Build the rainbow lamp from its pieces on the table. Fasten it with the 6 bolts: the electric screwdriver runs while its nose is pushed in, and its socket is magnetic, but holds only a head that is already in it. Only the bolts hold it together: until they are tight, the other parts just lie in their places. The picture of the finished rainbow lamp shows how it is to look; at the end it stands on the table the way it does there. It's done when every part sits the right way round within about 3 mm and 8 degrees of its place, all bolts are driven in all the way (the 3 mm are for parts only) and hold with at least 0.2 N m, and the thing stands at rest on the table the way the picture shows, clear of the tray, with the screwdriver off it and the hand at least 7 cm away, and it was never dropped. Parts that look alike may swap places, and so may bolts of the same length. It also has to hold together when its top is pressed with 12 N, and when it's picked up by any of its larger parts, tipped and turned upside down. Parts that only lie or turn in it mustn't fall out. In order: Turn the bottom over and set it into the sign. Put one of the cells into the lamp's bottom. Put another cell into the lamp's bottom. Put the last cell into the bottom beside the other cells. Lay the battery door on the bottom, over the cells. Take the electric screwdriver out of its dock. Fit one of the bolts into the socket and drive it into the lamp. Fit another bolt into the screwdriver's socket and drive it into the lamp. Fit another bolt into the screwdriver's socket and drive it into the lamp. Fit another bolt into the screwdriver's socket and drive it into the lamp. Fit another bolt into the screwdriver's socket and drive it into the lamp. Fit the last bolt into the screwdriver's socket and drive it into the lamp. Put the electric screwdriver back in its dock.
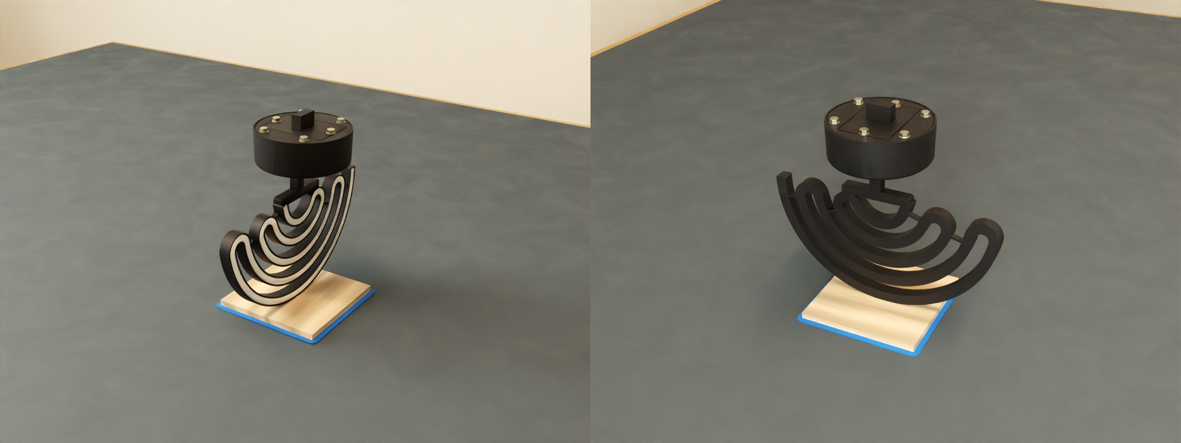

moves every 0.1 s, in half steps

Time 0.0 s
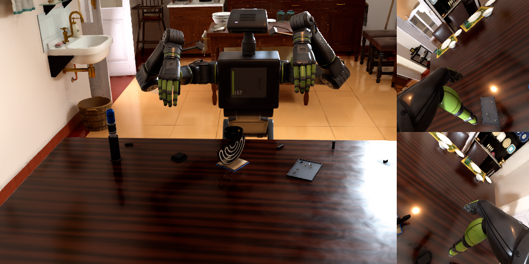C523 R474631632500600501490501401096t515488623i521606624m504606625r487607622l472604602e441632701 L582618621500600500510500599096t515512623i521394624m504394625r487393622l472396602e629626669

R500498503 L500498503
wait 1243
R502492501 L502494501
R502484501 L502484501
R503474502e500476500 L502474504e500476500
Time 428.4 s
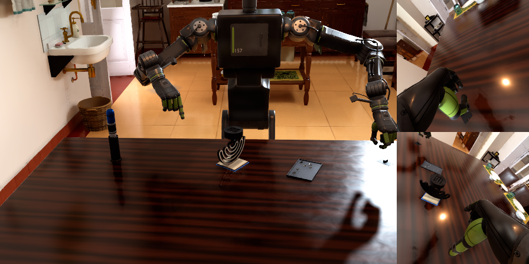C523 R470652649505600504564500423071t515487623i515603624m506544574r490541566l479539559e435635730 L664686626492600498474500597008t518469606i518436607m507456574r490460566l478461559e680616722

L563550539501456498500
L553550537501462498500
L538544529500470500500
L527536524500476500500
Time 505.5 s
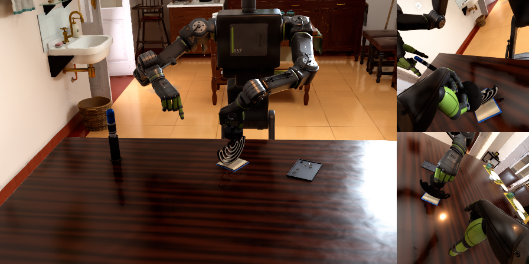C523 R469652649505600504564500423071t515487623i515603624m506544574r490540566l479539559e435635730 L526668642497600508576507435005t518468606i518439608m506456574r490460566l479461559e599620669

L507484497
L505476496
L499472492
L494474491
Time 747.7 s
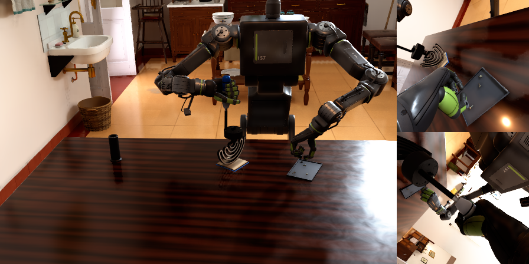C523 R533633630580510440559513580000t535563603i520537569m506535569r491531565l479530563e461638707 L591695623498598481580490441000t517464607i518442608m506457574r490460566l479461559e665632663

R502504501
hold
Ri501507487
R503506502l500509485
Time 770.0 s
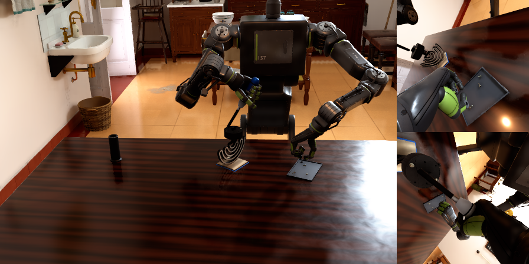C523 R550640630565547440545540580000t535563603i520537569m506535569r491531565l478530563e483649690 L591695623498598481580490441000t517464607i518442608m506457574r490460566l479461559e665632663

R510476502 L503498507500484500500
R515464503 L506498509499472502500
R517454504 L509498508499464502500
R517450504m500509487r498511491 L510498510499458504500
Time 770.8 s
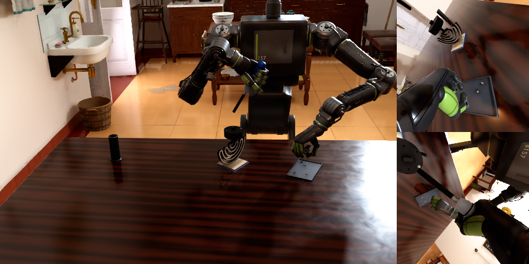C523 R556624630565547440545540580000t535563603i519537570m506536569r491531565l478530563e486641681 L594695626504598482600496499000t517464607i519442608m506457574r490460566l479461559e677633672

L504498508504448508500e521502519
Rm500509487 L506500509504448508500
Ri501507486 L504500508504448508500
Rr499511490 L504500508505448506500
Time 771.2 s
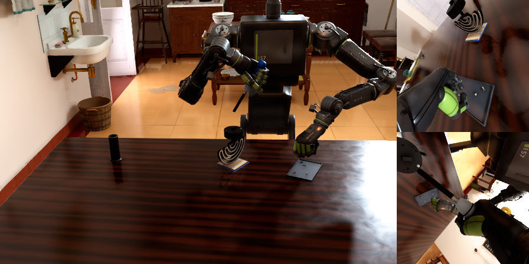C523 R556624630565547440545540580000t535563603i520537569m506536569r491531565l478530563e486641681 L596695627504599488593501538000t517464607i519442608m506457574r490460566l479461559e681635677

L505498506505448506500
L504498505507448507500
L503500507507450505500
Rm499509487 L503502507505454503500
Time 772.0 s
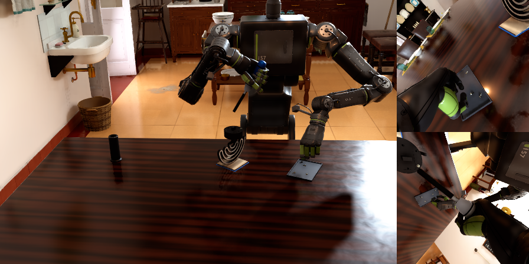C523 R556624630565547440545540580000t535563603i520537569m505535569r491531565l478530563e486641681 L597698629502600497555501584000t517464607i519442608m506457574r490460566l479461559e679646684

L499508502
Rm500509487 L499506502501498498500
hold
hold
hold
hold
hold
Rm501509487
Ri501507487
hold
hold
hold
hold
hold
Rm500509487
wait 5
Rm499510487
hold
Rr499511491
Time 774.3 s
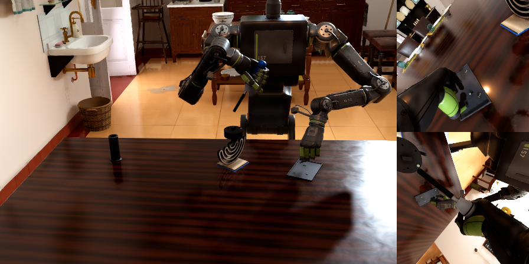C523 R556624630565547440545540580000t535563603i520537570m505536569r491531565l478530563e486641681 L597699629503600498553500585000t517464607i519442608m506457574r490460566l479461559e678647684

Ri500507486
hold
hold
hold
Rm500509487
Ri501507486
hold
hold
hold
hold
Rm501509487
hold
Rr498511490
Ri502507486
hold
hold
hold
Rm500509487
hold
hold
hold
Ri501507486
Rl501510485
Rm499509487r499511491
hold
hold
hold
hold
hold
Rm500509487
Rl500509485
hold
hold
hold
hold
Rl500509485
Ri500507486r499511490
hold
hold
hold
Rm501509487
hold
Ri501507486
hold
hold
hold
Rm500509487
hold
hold
hold
hold
Ri502507487r498511491
hold
hold
Rm499509486
hold
hold
hold
Ri501507486
hold
Rr499511490
Rm500509487
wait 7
Rm501509487
hold
hold
hold
hold
hold
Rm500509487
L498502503
Ri500507487 L495512507
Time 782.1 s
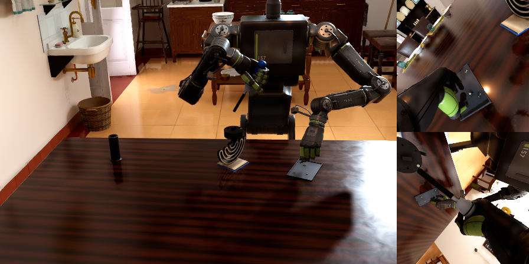C523 R556624630565547440545540580000t535563603i520537569m506535569r491531565l478530563e486641681 L597699629503600498553500585000t517464607i519442608m506457574r490460566l479461559e678647684

L492522509
L492524509500498500500
L495520507
L498516503
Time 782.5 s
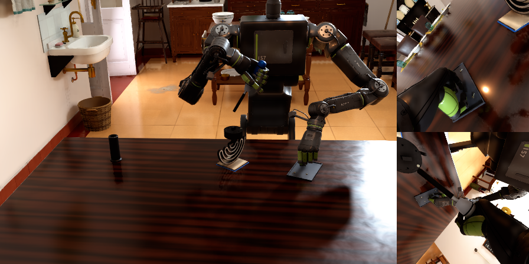C523 R556624630565547440545540580000t535563603i519537570m506536569r491531565l478530563e486641681 L595704630503600498552500585000t517464607i519442608m506457574r490460566l479461559e676650686

Ri501507486m499509487 L499512502t501498499i500501499
L499508502t501497498i500503499m500500498r500500498l500499498
Lm500500497r500500497l501500497
Rr499511491 L500500503r500500497l501500497
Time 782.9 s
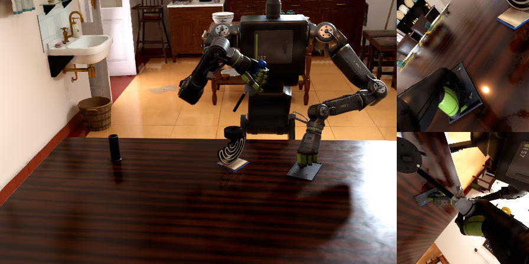C523 R556624630565547440545540580000t535563603i520537569m505535569r491531565l478530563e486641681 L595706630503600498553500585000t518462605i519444607m506457572r490460564l479461558e675651686

Lm500500497r500500497l500500498
Lm500500497r500500497l500499498
Rm500509487 Lt500499500i500501500
Rl500509484 Lm500500497r500499498l500499498
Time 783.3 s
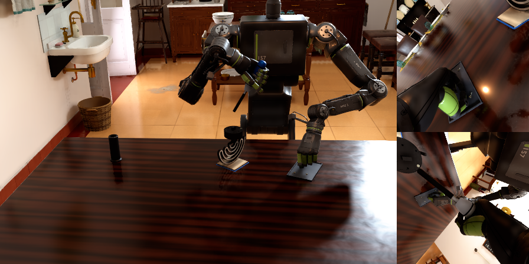C523 R556624630565546440545540580000t535563603i520537569m505535569r491531565l478530563e486641681 L595707630503600498553500585000t518461605i519445606m506457567r490459560l479460554e675651686

Lt500499500m500499498
Ri502507486 Lt500499500i500501500
Lt500499500r500499499
hold
Lt500499500
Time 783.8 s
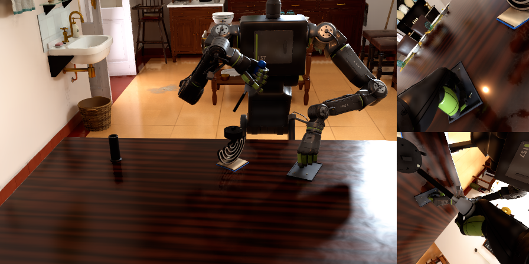C523 R556624630565546440545540580000t535563603i520537569m505535569r491531565l478530563e486641681 L595707630503600498553500585000t518460605i519446606m506456567r490458559l479460554e675651686

hold
Rm501509487l500509485 Li500501500
hold
hold
Ri501507487r498511490 Lt500499500
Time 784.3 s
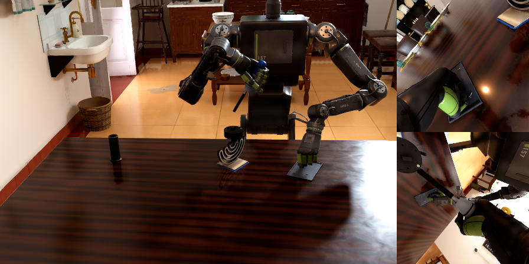C523 R556624630565546440545540580000t535563603i520537569m506535569r491531565l478530563e486641681 L595707630503600498553500585000t518460605i519446606m506456567r490458559l479460554e675651686

hold
hold
Rm500509487
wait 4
Rm499509487r499511491
hold
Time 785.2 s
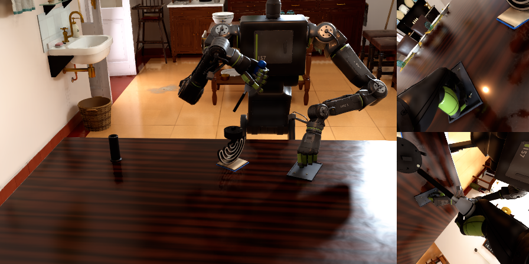C523 R556624630565546440545540580000t535563603i520537569m506535569r491531565l478530563e486641681 L595707630503600498553500585000t518460605i519446606m506456567r490458559l479460554e675651686

L500496503
L500492503
Ri500507486 L500490500499504502500
L500490500499516502500i500502500
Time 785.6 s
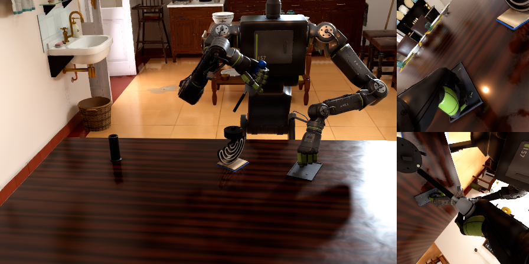C523 R556624630565547440545540580000t535563603i520537569m505535569r491531565l478530563e486641681 L595706630502600498554500584000t518459605i519446607m506456567r490458559l479460554e676650686

L500494500500526500500
L501496498500532500500t500498500
Rm500509487 L501498498500536500500t500498499
Ri501507486 L503498500500536500500e513466478
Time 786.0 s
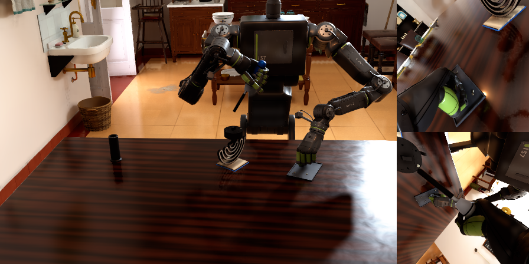C523 R556624630565546440545540580000t535563603i519537569m505535569r491531565l478530563e486641681 L595705630502600497572500570000t518459606i519446607m506456566r490458559l479460554e679645683

L503498500500536500500t500498499i501502499
L503496500500536500500
Rl501510485 L500496500502536501500
L501498498500536500500
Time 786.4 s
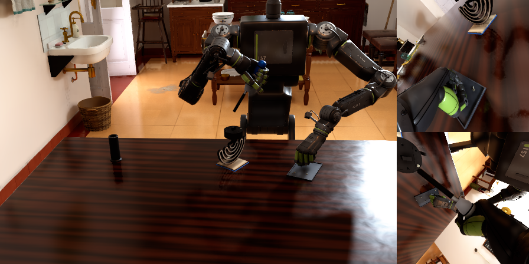C523 R556624630565547440545540580000t535563603i520537569m505535569r491531565l478530563e486641681 L596705629501600497588500547000t518459606i520446607m506456567r490458559l479460554e680639678

Rm501509487 L503498500499538502500
L502496501500538500500
L500496500500536500500
L500498500500536500500
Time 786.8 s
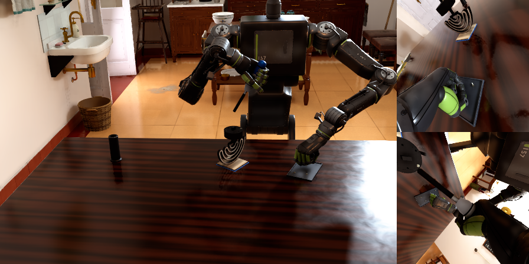C523 R556624630565547440545540580000t535563603i520537569m506536569r491531565l479530563e486641681 L596705629500600497598500521000t518459606i520446607m506456567r490458559l479460554e679635675

Ri502507486 L500498500500536500500i500503498
Rl500509485 L500498500500538500500
L500498500500536500500
L500498500500534500500
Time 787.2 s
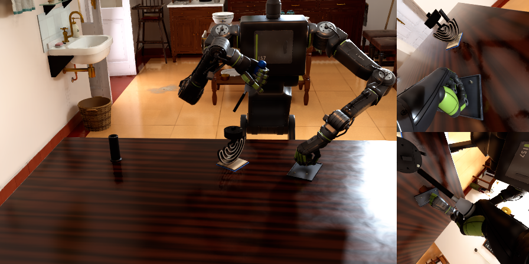C523 R556624630565547440545540580000t535563603i520537569m506535569r491531565l479530563e486641681 L596705628499600497600500493000t518459606i519446607m506456567r490458559l479460554e675635672

Rm500509487 L502500501500526500500t500499500i500501499
L502502501500514500500t500499500i500501500
L502502501t500502500i500498500
Lt500504500i500496500
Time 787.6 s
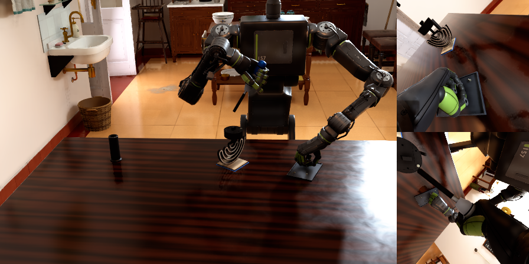C523 R556624630565547440545540580000t535563603i520537569m506535569r491531565l479530563e486641681 L597706628499600497598501480000t518459606i519446608m506456567r490458559l479460554e673636670

Ri501507486m499509487 L500498503500500500500
L499496502t500503500m500501503r500501503l500500502
L498488499t500502500m500501505r500502503l500500503
L499476494i499499500m500500506r500502504
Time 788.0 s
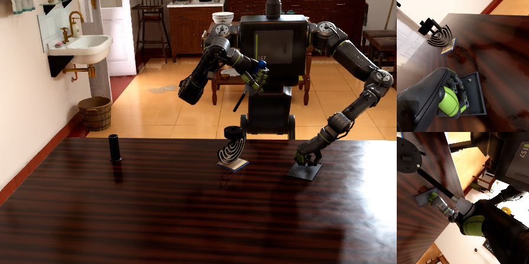C523 R556624630565547440545540580000t535563603i520537569m505535569r491531565l479530563e486641681 L597705628499600497598501480000t518463606i519442607m506457569r490459561l479460555e673636670

L500470490m500500502r500501503l500500503
L499470487m500500502
L499476492m500500502r500500502
Rl500509486 L500488497r500499502l500501502
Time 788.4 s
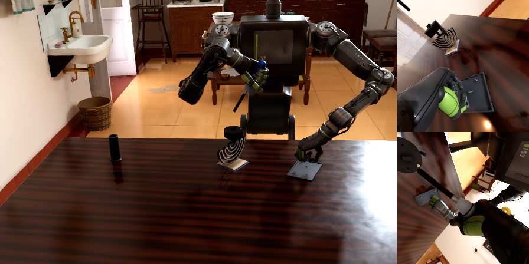C523 R556624630565547440545540580000t535563603i520537569m505535569r491531565l479530563e486641681 L596699625499600497598501480000t518464606i518441608m506457573r490460564l478460558e673634669

hold
L499498502
Rm500510487r498511490
Ri500507487
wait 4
Ri501507486m501509487
hold
Rl500509485
hold
hold
Rr499511490
hold
Ri502507486m500509487
hold
hold
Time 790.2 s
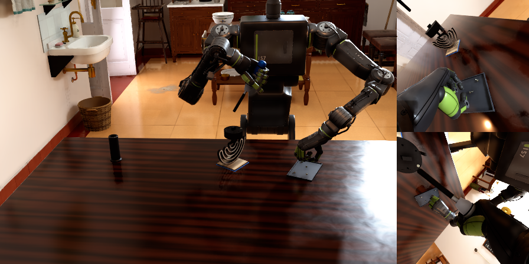C523 R556624630565547440545540580000t535563603i520537569m505536569r491531565l478530563e486641681 L596699625499600497598501480000t518464606i518441608m506457574r490460566l478461560e673634669

hold
Rr499511491
hold
hold
hold
Ri501507486m499509487
hold
hold
hold
hold
hold
hold
Rm500509487
hold
hold
hold
hold
hold
hold
hold
Ri500507487m501509486
hold
Rr498511490
hold
hold
Ri501507486
Rm500509487
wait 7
Ri502507486r499511491
hold
hold
Rm499509487
hold
Rl501510485
hold
Rr499511490
hold
Ri501507486m500509487
Lt500499500i500502500
R506506492506506502500 L510490507494502498500t500496500i501505500
R514518473513514502500l500509485 L524478512487506494500
R522528457520522499500 L532476513486508493500t500497501i501505500
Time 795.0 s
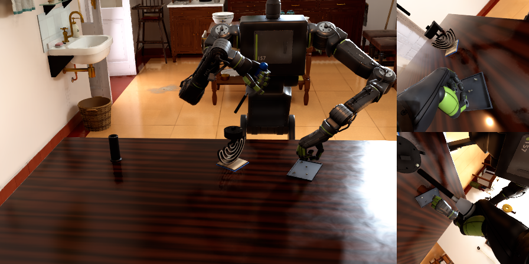C523 R557627627562550439548536580000t535563603i520537569m505536569r491531565l479530563e488641680 L599697626501600492598497478000t518461606i519445608m506457574r490460566l478461560e676632670

R528536449523528499500 L534480514485508494500i500504500
R531546441527532499500 L528486512486506495500t500498500e528480512
R532552437530534502500l500509485 L520490509489504495500t500496500
R530560436530538502500 L511494505493504495500t500496497i501504497
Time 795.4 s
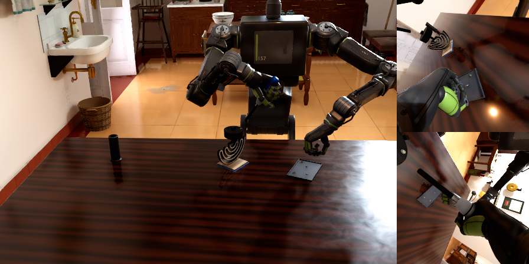C523 R564638614548562438566520572000t535563603i520537569m505535569r491531565l479530563e496642676 L605694628504598482596491474000t518460607i519447608m506457574r490460566l478461560e682628673

R528564439529540503500 L503500502t502488492i503512492m500500498r500500498l501500498
R526568442528540505500e527490485 L499502502500500500500t503481485i505520485m500500497r500500497
R525570447525542506500m501509487 Lt504477482i505522482m500500497l501500497
R523576450524544507500 L499498502m500500497r500500497l501500497
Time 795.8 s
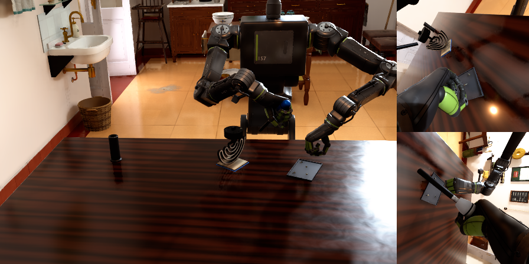C523 R569654600528577442585509552000t535563603i520537569m505535569r491531565l479530563e504641673 L606695628505598481596490474000t518459606i519449607m506457571r490460563l479461557e683628673

R524578456523546509500i500507487 Lm500500497r500500497
R523576460520548509500 Lt504476481m500500497l500500498
R527574465518550510500 Lm500500497r499500497l500500498
R529572472512550511500r498511491 Lm500500497l500500498
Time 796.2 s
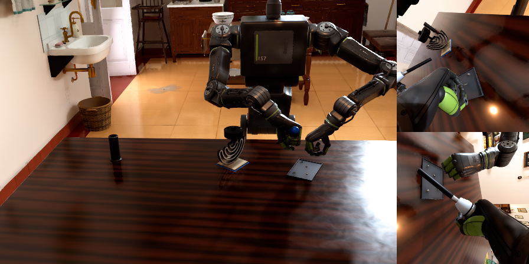C523 R574673590502587450598509520000t535563603i519537570m506535569r491531565l479530563e515641671 L606695628505598481596490474000t518458606i519449607m506457567r490460560l479461555e683628673

R532570478506550512500m500509487e550500498 Lt504477482m500500497r500499497l500499498
R532564486502546511500e539494496 Li505521483m500500497l500499498
R530554492498540510500i501507486e533486494 Lm500499498r500499498
R524542497497530508500e528486495 Lr499499499l500499499
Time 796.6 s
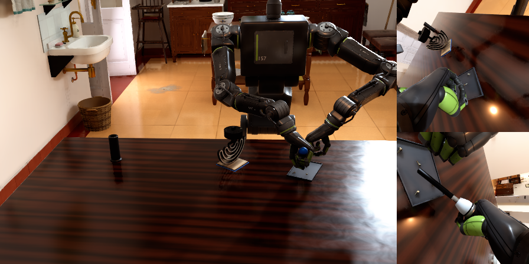C523 R580688586478587456598518486000t535563603i519537570m506535569r491531565l478530563e524640670 L606695628505598481596490474000t518458606i519449607m506456564r490459557l479460552e683628673

R518530503497520505500e521490495 Lt504479484i505519485m500499499r499499499l500499499
R511518505496512502500 Lm500499500r500498499
R504508505e504494498
R501504506 Lt504478483i505520484r500499500
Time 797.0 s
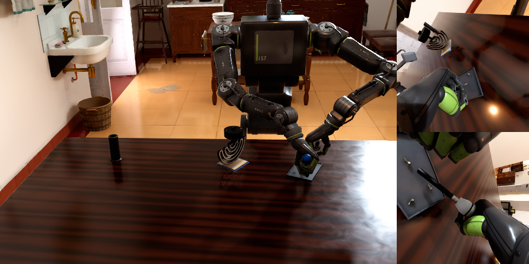C523 R583694587472586457595520476000t535563603i520537569m506535569r491531565l478530563e526639669 L606695628505598481596490474000t518458606i519449607m506455563r490457556l478459551e682628673

Rm499509487
Ri502507486r499511491
R500494503501500498500
hold
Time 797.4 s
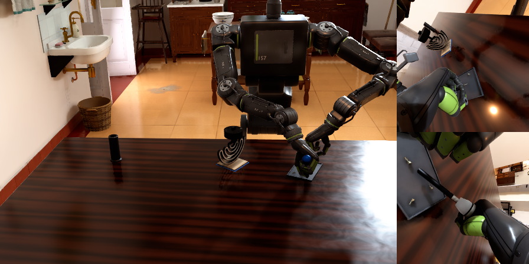C523 R583694586472586457595519476000t535563603i520537569m505535569r491531565l478530563e526638669 L606695628505598481596490474000t518458606i519449607m506455563r490457557l478459551e682627673

Lt504479484i505519485
hold
Li505520484
Lt504478483
Rm500509487
Lt504479484
hold
Ri501507486
Li505519485
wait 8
Rm501509487
hold
hold
hold
hold
hold
Rm500509487r499511490
Rl499509484
hold
hold
Rm499510487l500509485
hold
Ri500507487
hold
Rr498511491
hold
hold
Ri501507486
Rl501510485
Rr499511491
hold
Rm500509487
hold
Ri502507486
hold
hold
hold
hold
hold
hold
hold
Rm501510487
hold
Ri501507487
Rl500509485
hold
Rm500509487
hold
hold
Rm499510487
hold
hold
hold
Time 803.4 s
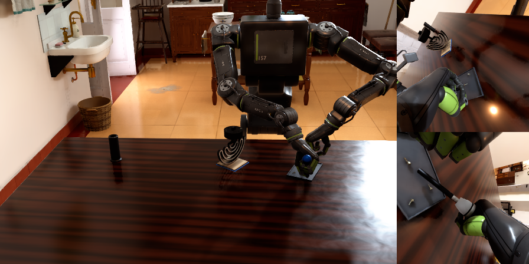C523 R583694586472586457595519476000t535563603i520537570m505536569r491531565l478530563e526638669 L606695628505598481596490474000t518458606i519449607m506455563r490457557l478459551e682627673

hold
hold
hold
Rl500509486
hold
hold
hold
Rm500509487
hold
Ri500507486
hold
hold
Ri501507486
hold
hold
hold
hold
hold
hold
Rm501509487
hold
hold
hold
Ri502507486
Rm500509487
hold
Rl500509485
hold
Ri501507486
hold
Rm499509487
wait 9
Rm500509487
hold
R497496505
R493498510501504498500e491498499
R491502513501506498500
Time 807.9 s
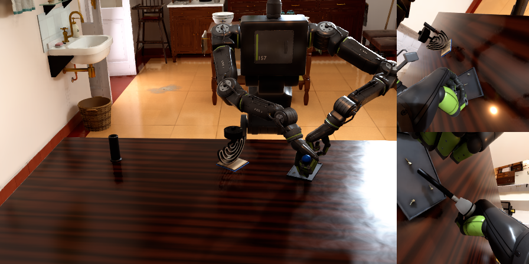C523 R583695587472586458595519475000t535563603i520537569m505535569r491531565l478530563e525639669 L606695628505598481596490474000t518458606i519449607m506455563r490457557l478459551e682627673

R489502512500506500500e487500498
R491504513500506500500
R492502511500506500500
R495502511503506500500
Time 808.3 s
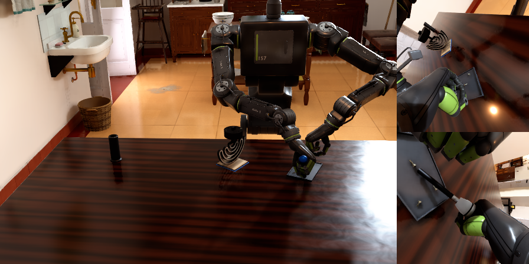C523 R581696589469586459594519471000t535563603i520537569m505535569r491531565l478530563e522640670 L606695628505598481596490474000t518458606i519449607m506455563r490457557l478459551e682628673

R497500508
R498500506500500500500
R499500504e501492496
Rm501509487
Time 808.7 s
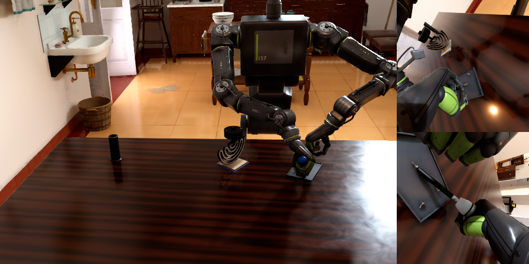C523 R581697590469586460593520470000t535563603i520537569m505535569r491531565l478530563e522640670 L606695628505598481596490474000t518458606i519449607m506455563r490457557l478459551e682627673

hold
R498498503
R498498503
hold
Rm500509487
hold
Rl501510485
hold
Ri500507486
Rm499509487
hold
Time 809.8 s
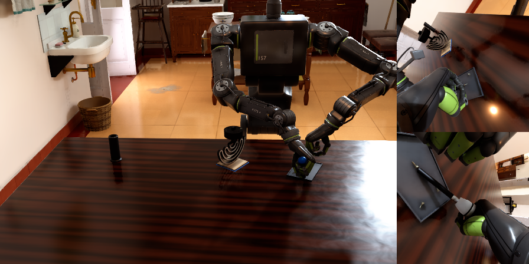C523 R581697590469586460593520470000t535563603i520537569m506535569r491531565l478530563e522639669 L606695628505598481596490474000t518458606i519449607m506455563r490457557l478459551e682627673

Rl500509485
hold
Ri501507486
hold
hold
hold
hold
Rm500509487
hold
Ri502507486
Rl500509485
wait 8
Ri501507487
hold
Rm501509487r499511490
hold
hold
hold
hold
Rm500509487
hold
hold
hold
Rm499509487
Rr498511491
hold
hold
hold
Rr499511491
hold
hold
hold
Rm500509487
hold
Ri500507486
hold
hold
hold
Ri501507486
L492504504500502500500
L480522508500506500500
L472536509500508500500
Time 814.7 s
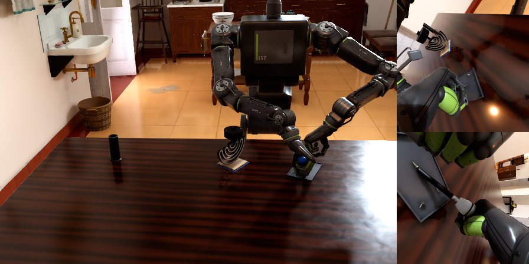C523 R581697590469586460593520470000t535563603i520537569m505535569r491531565l478530563e522639669 L604697628504598481595490472000t518458606i519449607m506455563r490457557l478459551e681629672

L477540506500506500500
L484534501498504499500
R500496507 L492522501
R500494510 L498512503
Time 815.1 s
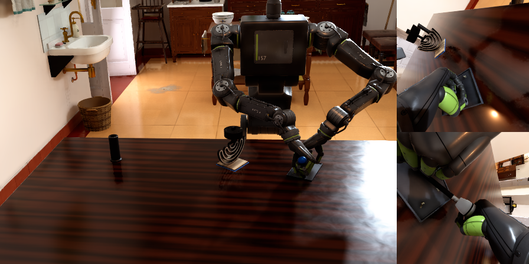C523 R581697591469586460593520470000t535563603i520537569m505535569r491531565l478530563e521639670 L601705628504598481594490468000t518458606i519449607m506455563r490457557l478459551e677633671

R500494510i502507486m501509487 L499506502
R500496510 L499504502
R500496510
R501498508 Li505519484
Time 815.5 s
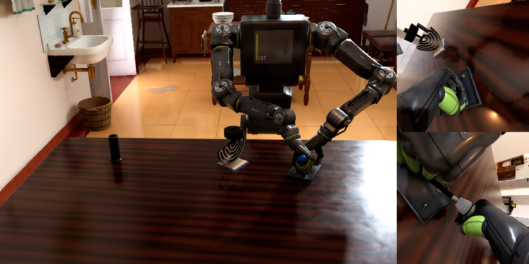C523 R581697592469586460593520470000t535563603i520537569m506536569r491531565l478530563e520640670 L601706629504598481594490468000t518458606i519449607m506455563r490457557l478459551e676634671

R501498508
R503498509 Lt504478483
R501498508500500500500m500509487 Li505520484
R501498506500500500500 Li505520483
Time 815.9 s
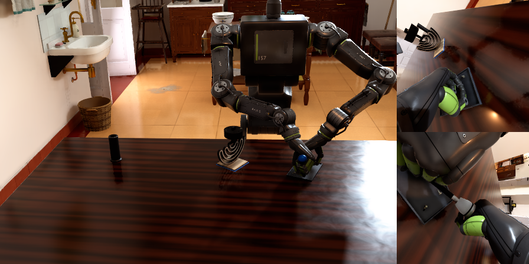C523 R581697593469586460593519469000t535563603i520537569m506536569r491531565l478530563e520640670 L601706629504598481594490468000t518458606i519449607m506455563r490457557l478459551e677634672

Li505520484
R499494502501498498500i501507486
Rm499509487 L499496502
R499494502500500500500 L500488503
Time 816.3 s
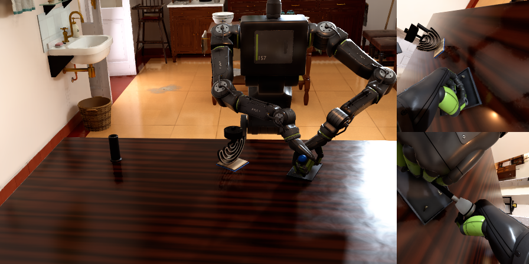C523 R581697593469587461593519470000t535563603i520537569m506536569r491531565l478530563e520640670 L601706629504598481594490468000t518458606i519449607m506455563r490457557l478459551e677634671

R497492500499500502500 L503478507i505519484
R497488498497500500500 L507468507500498500500t503480485i504518486l500500501
R494484491 L515462503500496500500t502487491i503511492m500500502r500501502l501501503
R493482485 L519460497500494500500t500499497i500499498m500501507r500502506
